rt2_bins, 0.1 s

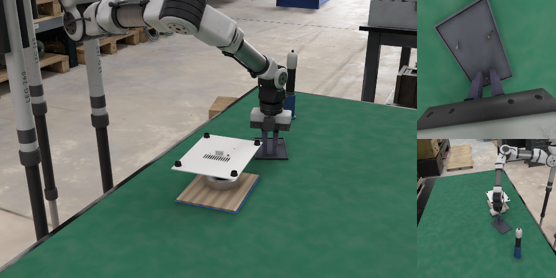R 707 193 18, 0 -1 -100, 97 24 0, 17. Base. Camera 1208 -1126 670, -43 81 -40, 88 47 -1

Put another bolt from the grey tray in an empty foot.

0 128 128 127 128 128 128 222 128 128 128
